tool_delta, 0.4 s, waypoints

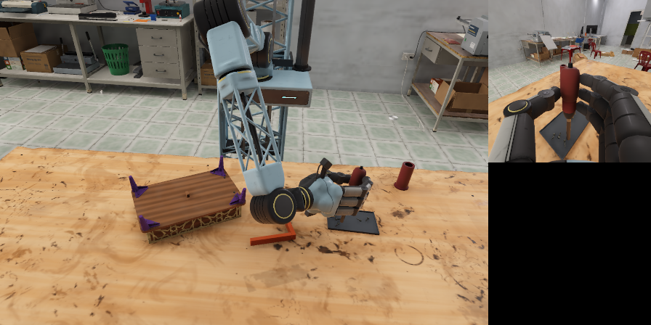R 306 543 705, 84 16 52, 52 3 -85, 29, tips 0 -27 175, 30 25 177, 0 26 177, -30 24 178. Camera 702, 1 56 83, 100 -2 0

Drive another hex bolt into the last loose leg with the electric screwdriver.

R486501504500500500484t500519493i500489497m500489496r500489496
